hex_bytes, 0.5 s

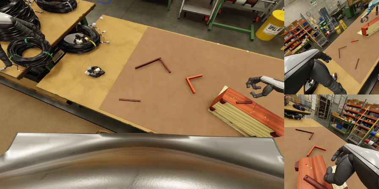R 559 569 317, -39 92 -3, -5 1 100, 13, tips 17 27 106, 18 66 108, 6 43 74. L -353 273 292, 12 99 -9, -60 0 -80, 96, tips 15 12 123, 21 -106 124, 4 -106 125. Base. Camera 1541, 0 89 46, 100 0 0

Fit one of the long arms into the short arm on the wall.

7FE8077FC800800800DDD80080080080080080080080080080080080080080080000080080080080080080080080080083F85F821
